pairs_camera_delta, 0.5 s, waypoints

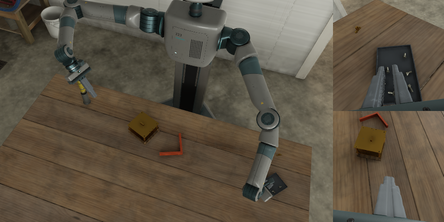R -390 -87 1506, 45 75 48, -59 65 -47, 0. L 544 386 1491, 59 6 80, 55 69 -46, 16. Base. Camera 1468, 2 -57 -82

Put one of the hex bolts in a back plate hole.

R: position x=+0 y=+0 z=+0 rotation rx=-0.1 ry=+0.0 rz=-0.1 grip=+1 | L: position x=+11 y=+0 z=+17 rotation rx=+0.0 ry=+0.3 rz=+0.4 | base forward=+0 left=+0 turn_left=+0.0
